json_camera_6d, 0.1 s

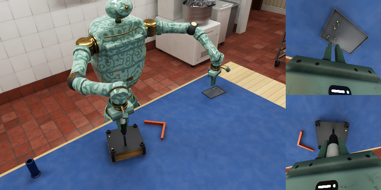R -97 151 1159, 4 81 59, -85 34 -41, 30. L 507 -83 1713, 5 81 58, -65 47 -60, 12. Base. Camera 1008, -5 -81 -59
{"right": {"position": [-0.097, 0.151, 1.159], "rotation": [0.531, 0.478, -0.699, -0.846, 0.343, -0.408], "gripper": 0.030}, "left": {"position": [0.507, -0.083, 1.713], "rotation": [0.760, 0.352, -0.547, -0.649, 0.469, -0.599], "gripper": 0.012}, "base": [0.000, 0.000, 0.000]}

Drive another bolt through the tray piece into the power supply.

{"right": {"position": [-0.097, 0.156, 1.162], "rotation": [0.522, 0.484, -0.703, -0.852, 0.336, -0.401], "gripper": 0.000}, "left": {"position": [0.507, -0.083, 1.713], "rotation": [0.760, 0.352, -0.547, -0.649, 0.470, -0.599], "gripper": 0.022}, "base": [0.000, 0.000, 0.000]}
